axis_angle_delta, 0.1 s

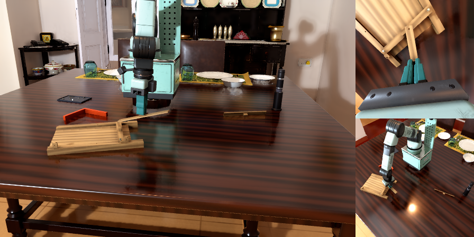R 447 59 105, -4 -8 -100, -99 14 3, 7. Camera 1436 313 429, -94 -12 -33, -13 99 1

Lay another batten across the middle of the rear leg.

position: 1.3 -5.2 -0.4; rotation: -0.13 0.16 -0.98 15.3; gripper: 0.0
